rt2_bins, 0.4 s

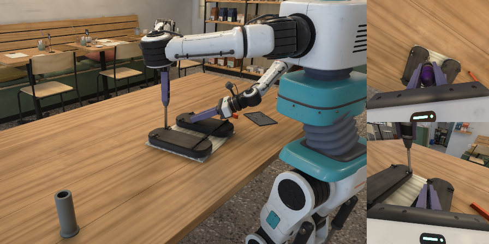R 485 181 59, 63 64 -43, 71 -70 0, 7. L 496 315 181, 1 1 -100, 81 -59 0, 32. Base. Camera -483 880 565, 76 -51 -40, -55 -83 0

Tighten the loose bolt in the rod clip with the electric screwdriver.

0 128 128 128 128 128 128 238 128 128 128 128 128 128 255 128 128 128
